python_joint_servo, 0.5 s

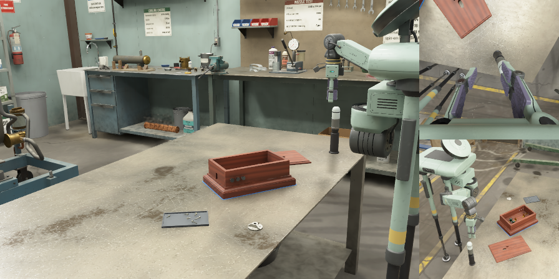R joints 97 111 -74 69 -75 112 -34, 518 -487 1037, 0 0 -100, 22 -97 0, 50. Torso joints 581. Base. Camera -55 1309 1359, 55 -79 -27, -82 -57 -3
arm.servo_j([1.686, 1.943, -1.287, 1.205, -1.302, 1.948, -0.600])
arm.gripper.move(0.050)
torso.move(0.581)
base.move(0.000, 0.000, 0.000)

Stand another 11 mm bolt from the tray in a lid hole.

arm.servo_j([1.716, 1.949, -1.186, 1.552, -1.170, 1.933, -0.412])
arm.gripper.move(0.043)
